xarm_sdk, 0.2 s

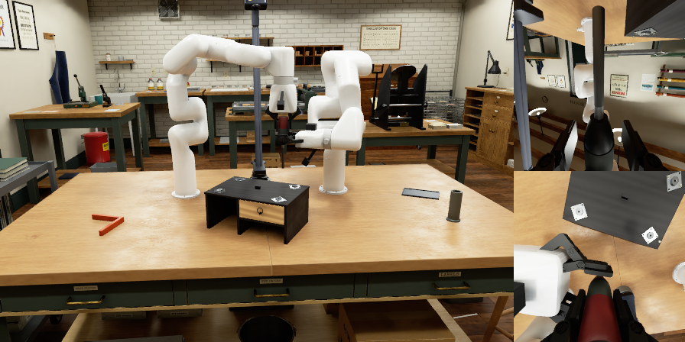R 259 81 338, 2 -1 -100, -21 -98 0, 36. L 261 88 289, -36 -93 0, 93 -36 0, 58. Camera 1756 -84 585, -96 4 -27, 5 100 -1
right.set_servo_cartesian([259.2, 80.7, 337.7, 179.8, -1.0, -11.9])
right.set_gripper_position(341)
left.set_servo_cartesian([261.1, 88.1, 289.4, -164.1, 89.7, 84.5])
left.set_gripper_position(555)

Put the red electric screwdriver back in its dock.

right.set_servo_cartesian([259.2, 80.7, 338.7, 179.8, -1.0, -11.9])
right.set_gripper_position(0)
left.set_servo_cartesian([261.0, 88.3, 289.4, -175.3, 89.7, 73.4])
